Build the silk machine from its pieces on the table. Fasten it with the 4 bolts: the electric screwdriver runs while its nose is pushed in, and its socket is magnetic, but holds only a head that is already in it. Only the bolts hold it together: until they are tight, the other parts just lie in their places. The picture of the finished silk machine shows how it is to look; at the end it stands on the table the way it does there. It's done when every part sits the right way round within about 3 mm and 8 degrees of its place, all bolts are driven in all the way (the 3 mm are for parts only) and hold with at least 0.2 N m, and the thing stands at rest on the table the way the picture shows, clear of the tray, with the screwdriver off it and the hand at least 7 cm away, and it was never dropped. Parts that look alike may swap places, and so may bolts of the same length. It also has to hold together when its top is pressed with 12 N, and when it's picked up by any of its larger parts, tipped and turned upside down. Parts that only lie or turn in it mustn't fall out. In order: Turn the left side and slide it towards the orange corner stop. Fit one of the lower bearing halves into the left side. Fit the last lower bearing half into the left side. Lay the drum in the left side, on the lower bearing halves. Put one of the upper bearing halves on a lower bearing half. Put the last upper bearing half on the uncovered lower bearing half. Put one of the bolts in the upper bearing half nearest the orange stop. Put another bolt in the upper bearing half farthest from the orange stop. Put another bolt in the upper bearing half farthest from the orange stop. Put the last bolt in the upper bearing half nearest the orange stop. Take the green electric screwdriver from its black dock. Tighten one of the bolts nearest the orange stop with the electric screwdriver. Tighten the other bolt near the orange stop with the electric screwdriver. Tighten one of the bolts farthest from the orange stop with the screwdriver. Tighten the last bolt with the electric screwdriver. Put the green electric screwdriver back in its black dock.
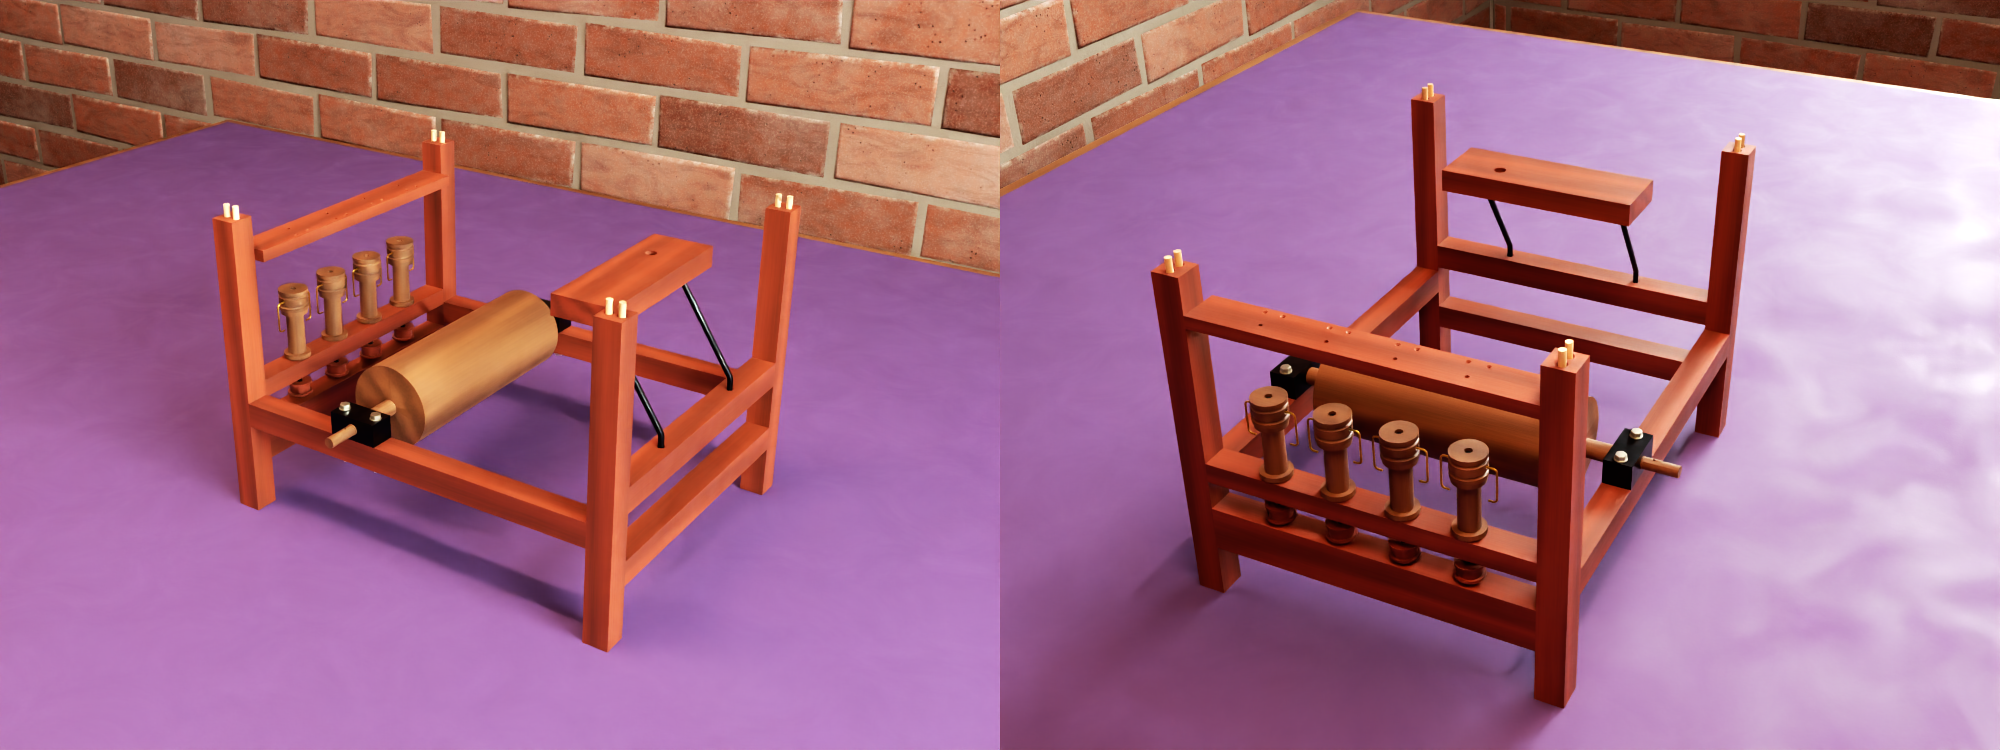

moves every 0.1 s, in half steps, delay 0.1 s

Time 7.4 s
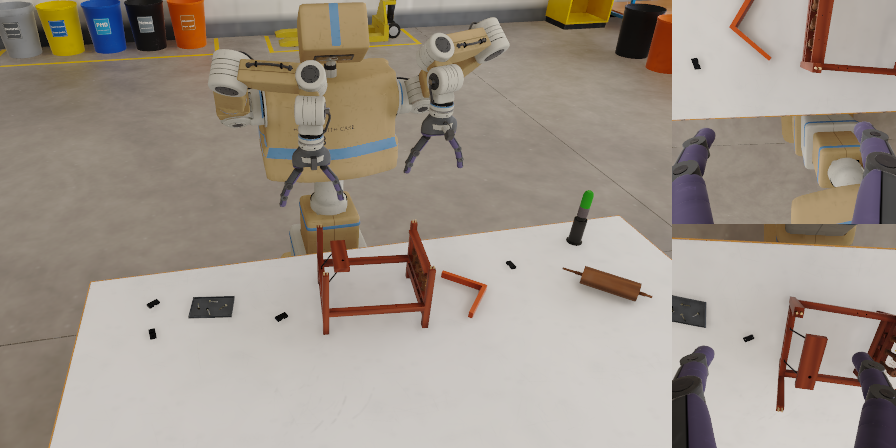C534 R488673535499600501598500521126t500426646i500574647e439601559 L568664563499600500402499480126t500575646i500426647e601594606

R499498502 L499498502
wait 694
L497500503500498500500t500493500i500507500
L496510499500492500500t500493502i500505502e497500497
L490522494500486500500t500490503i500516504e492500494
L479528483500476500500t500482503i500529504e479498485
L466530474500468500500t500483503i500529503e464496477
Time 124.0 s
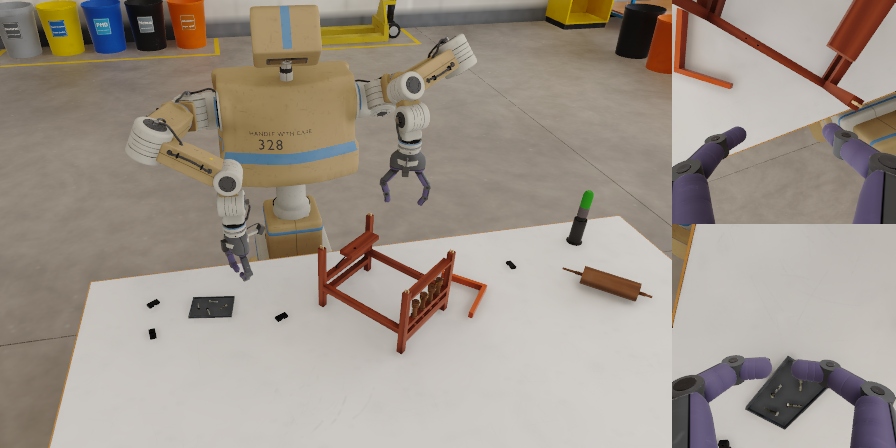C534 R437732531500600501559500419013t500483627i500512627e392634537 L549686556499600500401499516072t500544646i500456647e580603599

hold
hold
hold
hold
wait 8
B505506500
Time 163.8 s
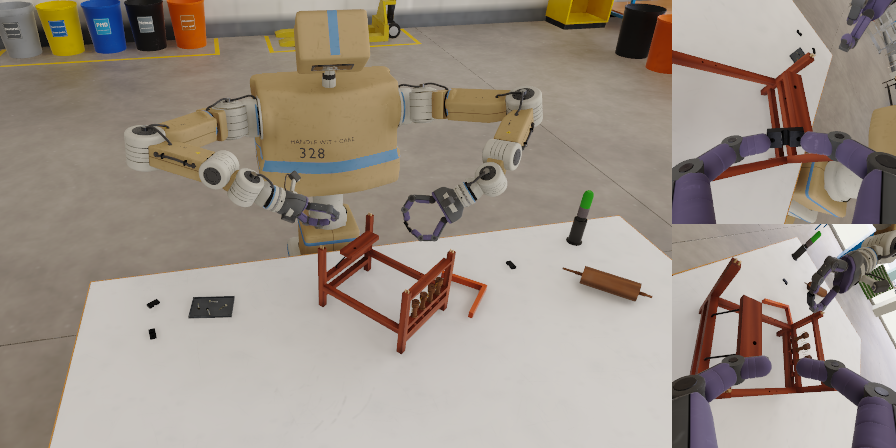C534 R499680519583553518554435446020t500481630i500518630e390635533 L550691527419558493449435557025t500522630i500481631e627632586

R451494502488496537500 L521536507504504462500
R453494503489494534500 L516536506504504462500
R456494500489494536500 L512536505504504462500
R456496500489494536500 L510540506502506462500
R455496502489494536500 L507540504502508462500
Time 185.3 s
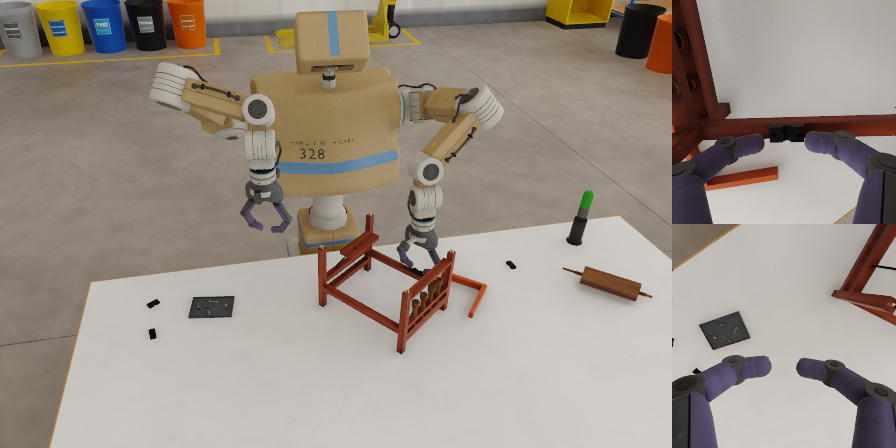C534 R460685517500600501595500469020t500481630i500518630e412602539 L559725529501600500423501564031t500525630i500477630e590622559

R438474524 L509472518498474501500t500496499i500507498
R423480528 L515484525498468501500t500496499i500505499
R413488529 L521492529501464502500t500502502i500495503
R411496529e428512539 L523498531501462502500t500502502
R413502529 L523502529500464500500i500495503
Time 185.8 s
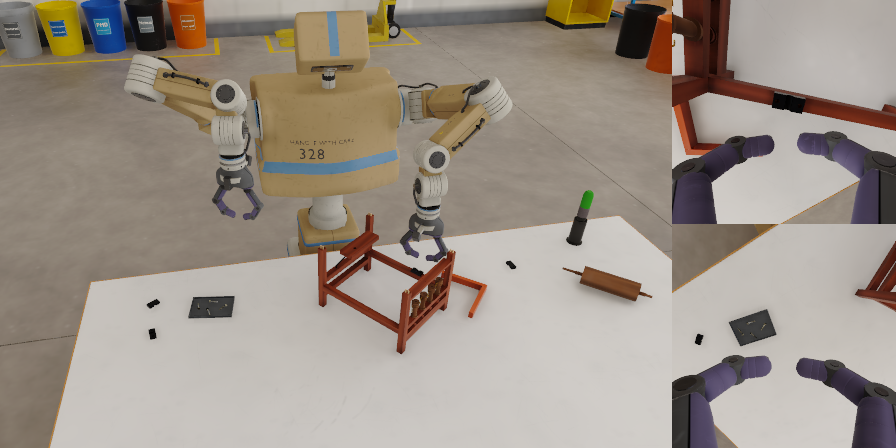C534 R441680523501600500595499469020t500481630i500518630e395601549 L563721535500600499409501541021t500520629i500483629e596618563

R417510530 L523506529500464500500i500498501
R425518528 L523508529500464500500
R453524517 L520510528500464500500t500499500
R479528508 L520514528501464502500t500499500
R495520504 L522518527501464502500e532530510
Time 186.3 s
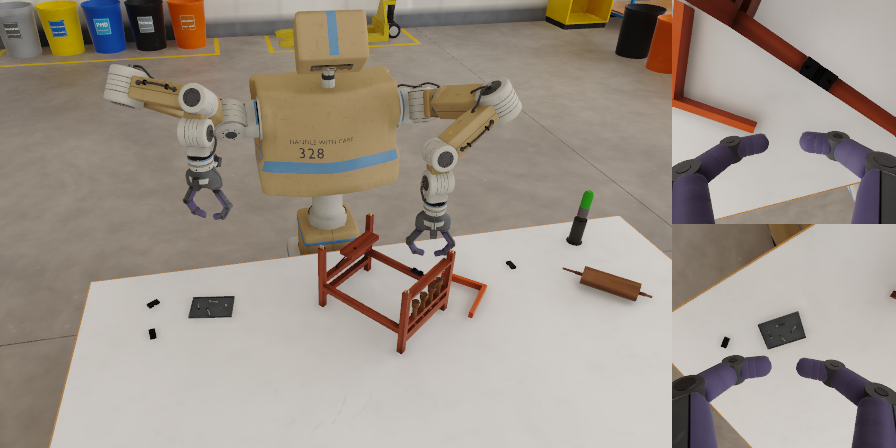C534 R423685529501600500595499469020t500481630i500518630e378609558 L568723542500600499400500508025t500521630i500479631e604620566

L522518527500464500500e534538509
L517520524500466500500
L512526520500466500500
L508526512500476500500
L504524507500486500500
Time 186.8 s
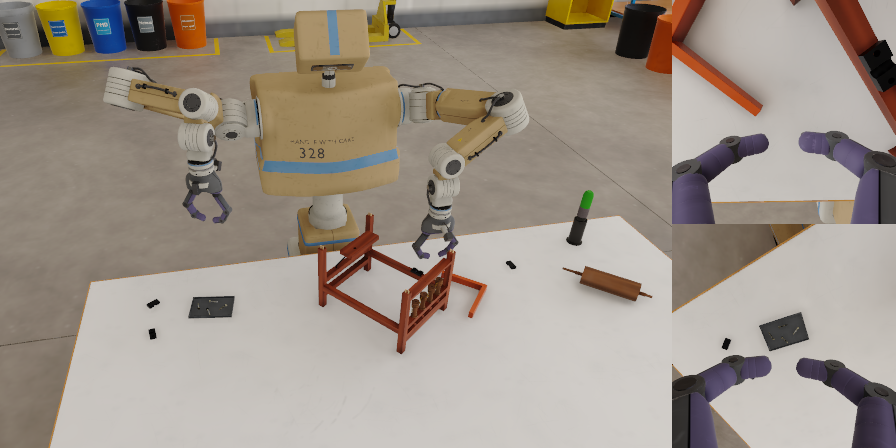C534 R422687529500600500595500469020t500481630i500518630e377610557 L573730548500600500403500475025t500520630i500479631e611628568

L501514504
L501504502
hold
hold
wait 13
B500506500
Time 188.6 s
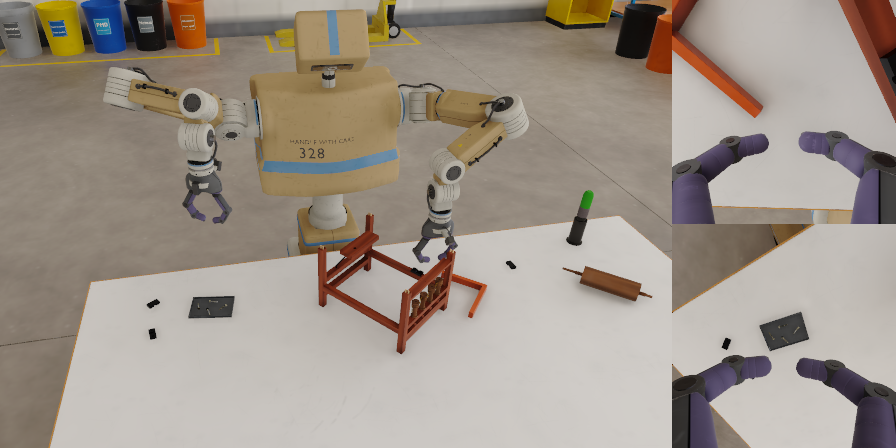C534 R422687529500600500595500469020t500481630i500518630e378610557 L573733548500600500404500472025t500520630i500479631e611631568

B500517500
B500529500
B500541500
B500551500
B500558500
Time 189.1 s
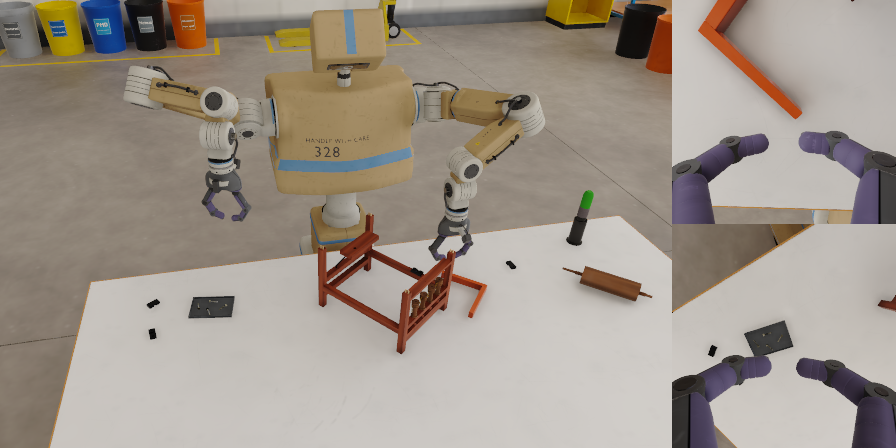C534 R437687532500600500595500469020t500481630i500518630e390610559 L587733551500600500404500471025t500520630i500479631e624631571

B500562500
R499498502 B500562500
B500562500
B500557500
B500550500
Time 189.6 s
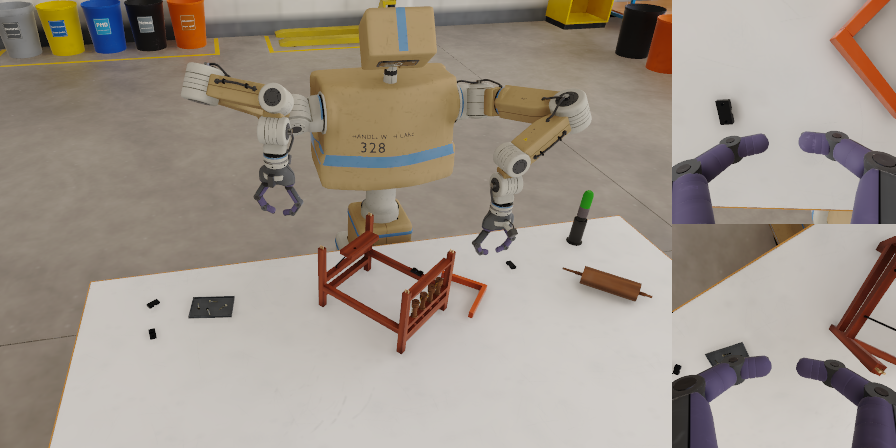C534 R469687538500600500595500469020t500481630i500518630e421610566 L620733558500600500404500472025t500520630i500479631e655631577

B500538500
B500527500
B500515500
hold
hold
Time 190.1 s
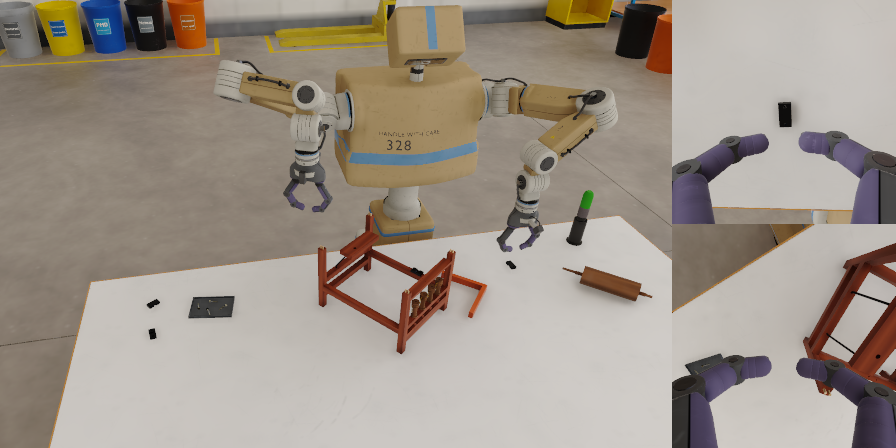C534 R485687542500600500595501469020t500481630i500518630e439611570 L635733561499600500404499472025t500520630i500479631e673631581

hold
hold
hold
hold
hold
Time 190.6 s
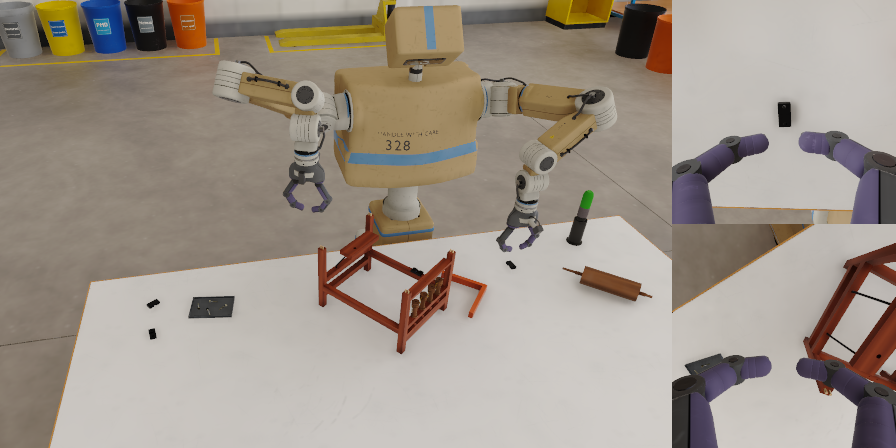C534 R484687542500600500595500469020t500481630i500518630e439610570 L635733561500600500404500472025t500520630i500479631e673631581

hold
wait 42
L501500502
L501512502e503520497
L503528503e508540498
L503536503500498500500
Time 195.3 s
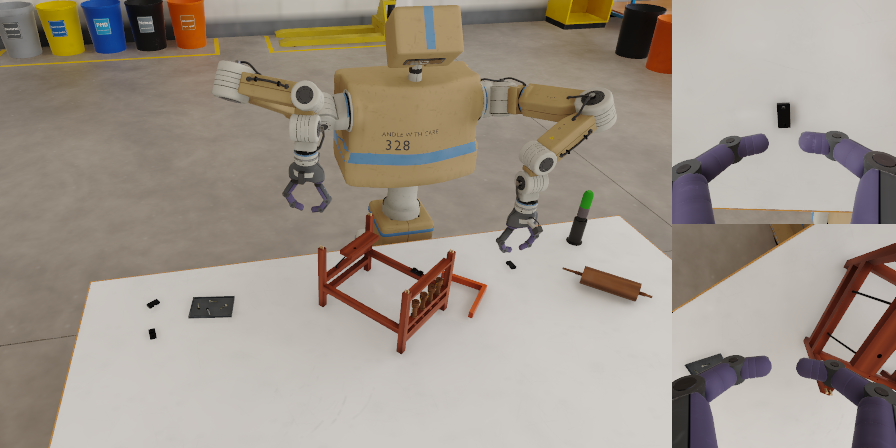C534 R484687542500600500595500469020t500481630i500518630e439610570 L635734561500600500404500472025t500520630i500479631e673633581

L501536504
L501522502
hold
hold
hold
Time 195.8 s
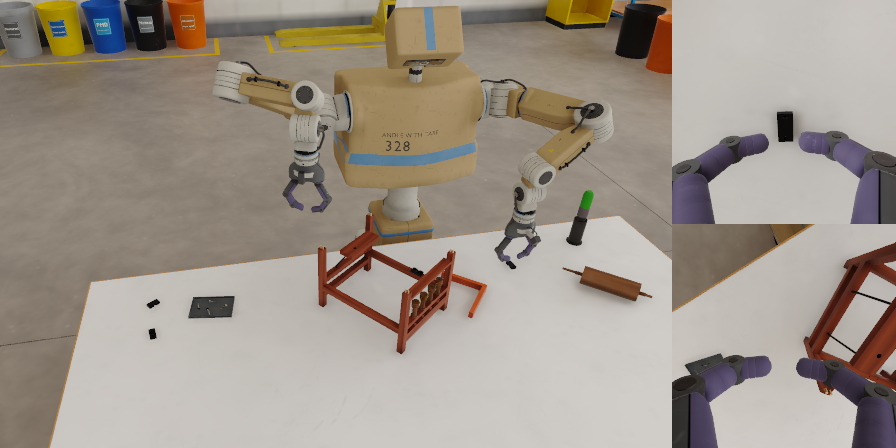C534 R484687542500600500595500469020t500481630i500518630e439611570 L635742561500600500404500471025t500520630i500479631e674640580

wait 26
L501500502
L501510502
L502522501
L502524501
L501518502
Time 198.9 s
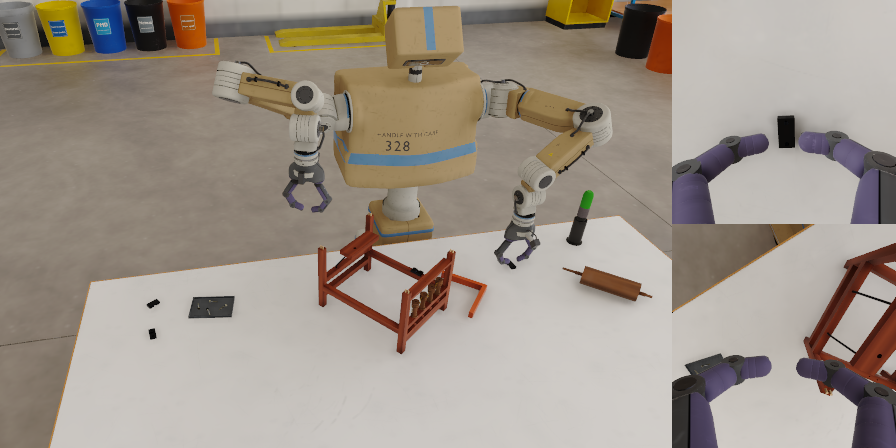C534 R484687542500600500595500469020t500481630i500518630e439611570 L635745561500600500404500471025t500520630i500479631e674642579

L499512502
L499508502
hold
hold
Lt500496500i500505500
hold
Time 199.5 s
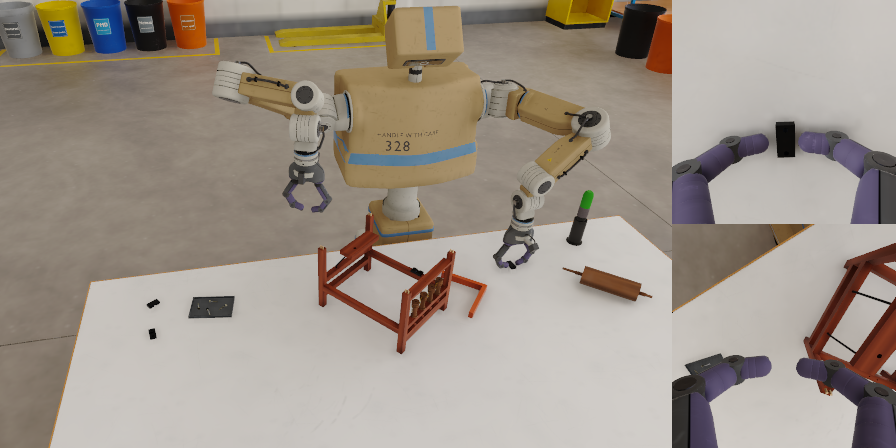C534 R484687542500600500595500469020t500481630i500518630e439611570 L635748561500600500404500471025t500520630i500479631e673644579

Lt500496500i500505500
Lt500497500i500505500
Lt500497500i500505500
Lt500497500i500505500
Lt500500499i500503498
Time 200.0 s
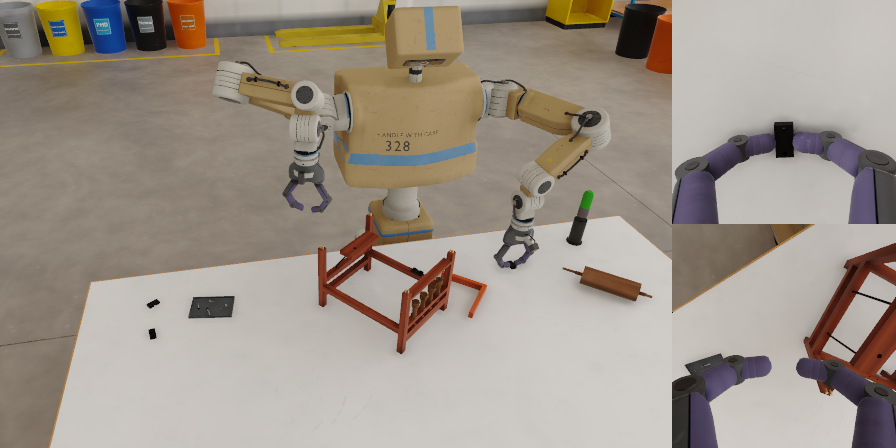C534 R484687542500600500595500469020t500481630i500518630e439611570 L635748561500600500404500471013t500515630i500486631e673644579

Lt500496496i500509494
L501500502t500492494i500514491
Lt500491494i500514491
Lt500491495i500515492
hold
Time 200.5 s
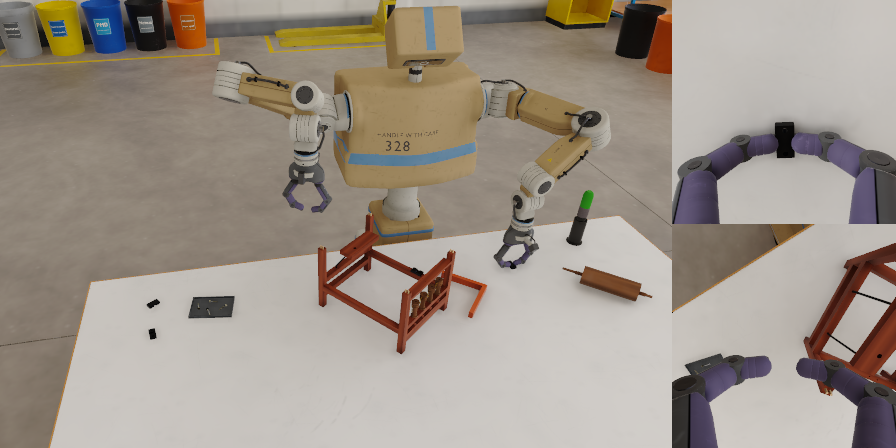C534 R484687542500600500595500469020t500481630i500518630e439611570 L635748561500600500404500471010t500515629i500488630e673645579

Lt500491496
L501496502
hold
L501494502t500491495i500515491
L501490502
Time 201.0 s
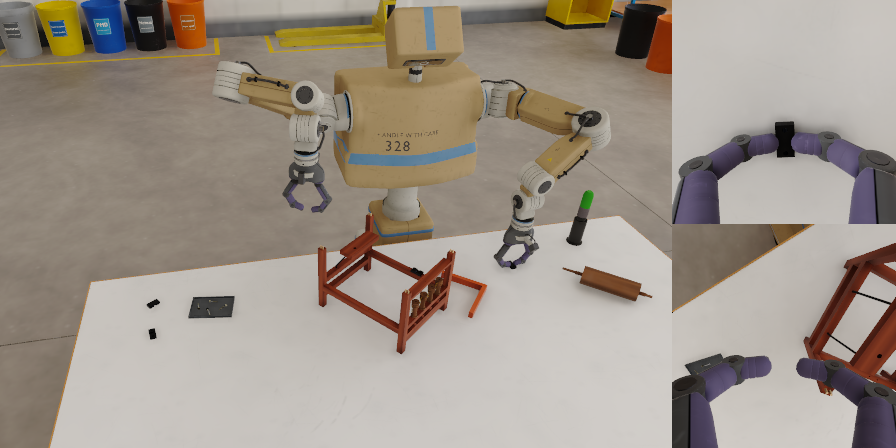C534 R484687542500600500595500469020t500481630i500518630e439611570 L635748561500600500404500471010t500514630i500488630e673644579

L501484502
L501478502
L501474502
L502470501
L502480501
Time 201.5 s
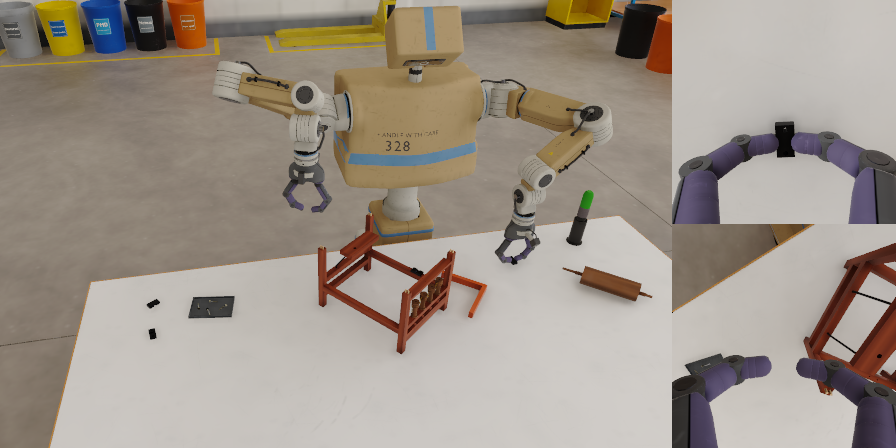C534 R484687542500600500595500469020t500481630i500518630e439611570 L635743561500600500404500471010t500514629i500488630e674641580

hold
L501498502
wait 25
Li500515490
hold
hold
hold
hold
hold
hold
hold
hold
hold
hold
hold
hold
hold
hold
hold
hold
hold
hold
L501496502
R505490503499500496500 L499488502499498504500
R511482501499498488500 L494476500501494510500
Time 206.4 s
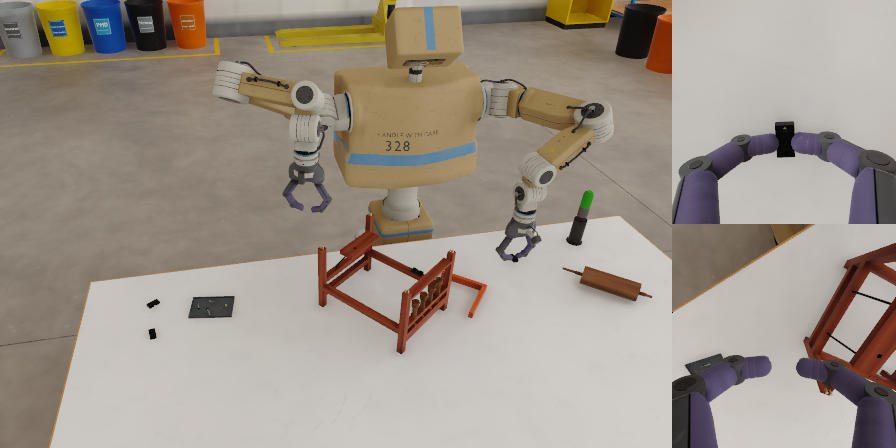C534 R484687542500600500595500469020t500481630i500518630e439611570 L635741561500600500404500471010t500514629i500488630e674640580

R522480498498496480500 L484466496502488516500
R536482494498496471500t500499500i500502500 L476458488502484522500
R546484493497494466500 L468454484503480526500
R550486494495494466500t500497500i500503500 L464454481506478527500
R554490493494496464500 L459454480506478529500
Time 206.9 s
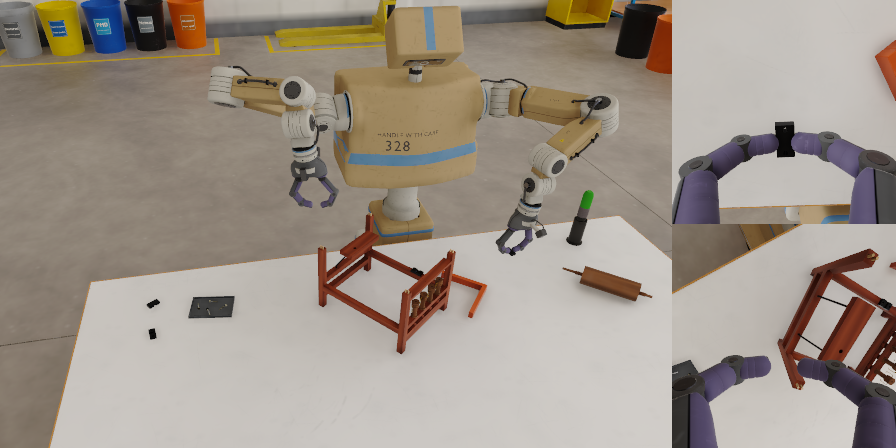C534 R492683540520598499594480472022t500481630i500519630e434616573 L630732559484599500410485459010t500514629i500488630e680637585

R552492494496496464500i500502500 L460458482508480529500
R552492492495494462500t500498500i500502500 L460460482510480528500
R551494490494494462500t500498500 L459460480510480528500
R552494492494496462500t500497500i500503500 L459460480510480528500e503504503
R552494492494496462500 L458460483513480530500
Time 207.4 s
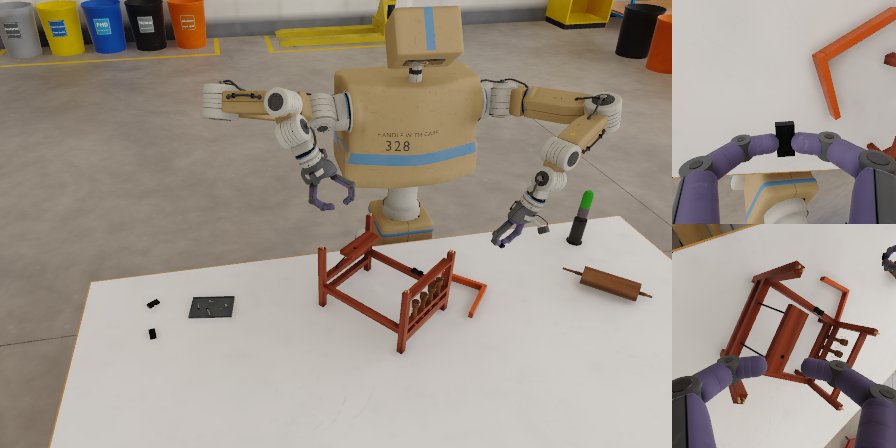C534 R507681537551586497583449478028t500477630i500522630e428626575 L618721553458591502426467441010t500514629i500488630e683637589

R554496493492496463500t500497500i500503500 L457460481513480530500
R554500493492496463500 L459462480514482527500i500515490
R554500493492498463500t500497500i500503500 L457462481514482529500
R554498493492498463500 L458462483514484529500
R555498495492498463500 L458462485516484529500
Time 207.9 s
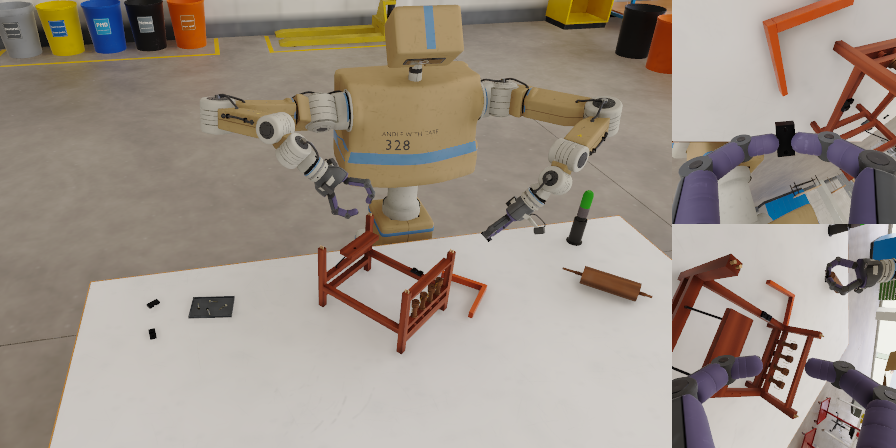C534 R522680534577564495562423485035t500474630i500526630e425635577 L605710547435576503448459425010t500514630i500488630e683641588

R557500494492498463500 L458462483518484528500
R557502494492498463500 L457462481518486528500t500491495
R557502494491498461500 L457462481518486528500
R557504494491498461500e522536459 L455464481521488529500i500515491
R557504494492498463500 L453466482521488529500e484532486
